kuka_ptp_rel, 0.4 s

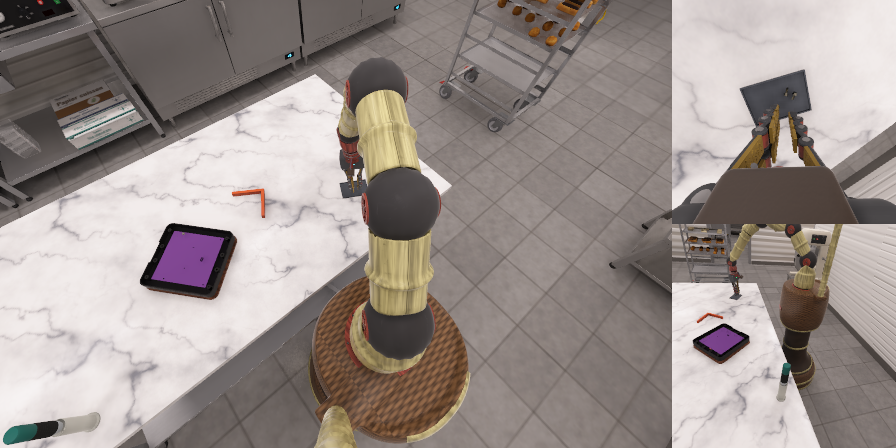R joints 32 38 33 76 -11 37 18, 524 -349 53, -13 -6 -99, -65 -75 13, 15. Torso joints 281. Base. Camera 30 146 995, 38 -30 -88, -62 -78 0

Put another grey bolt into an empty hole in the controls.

PTP_REL {A1 -0.32, A2 0.69, A3 -0.89, A4 -0.19, A5 -0.36, A6 0.69, A7 -16.05}
